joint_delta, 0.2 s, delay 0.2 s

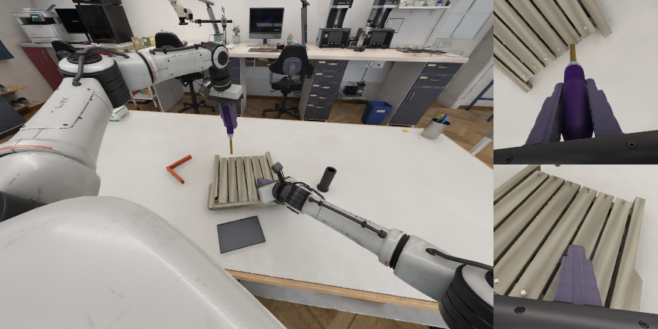R joints 71 -11 -106 60 43 -21 -137, 525 289 804, 40 71 -57, 87 -49 0, 0. L joints 109 57 -110 65 96 -78 22, 585 494 969, 23 6 -97, -27 96 0, 30. Torso joints 331. Base. Head 38 42. Camera 135 51 1307, 58 46 -67, 62 -78 0

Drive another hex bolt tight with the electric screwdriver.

R502494489490520499492501 L499498500496501499498490 B500500500 E501500
